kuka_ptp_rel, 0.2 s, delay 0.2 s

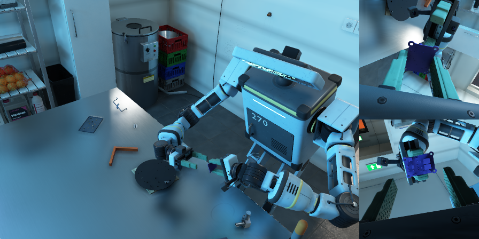R joints 60 26 -39 79 144 -75 -95, 487 -53 259, -24 94 25, -97 -22 -13, 68. L joints 90 41 -69 108 108 -48 -126, 470 11 277, 0 -86 -50, 1 -50 86, 34. Torso joints 447. Base. Camera 1127 525 1113, -53 -60 -60, -77 63 5

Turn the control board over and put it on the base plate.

R: PTP_REL {A1 -0.02, A2 -0.40, A3 -0.14, A4 0.53, A5 -0.37, A6 0.75, A7 0.31}
L: GRIP(31.2)
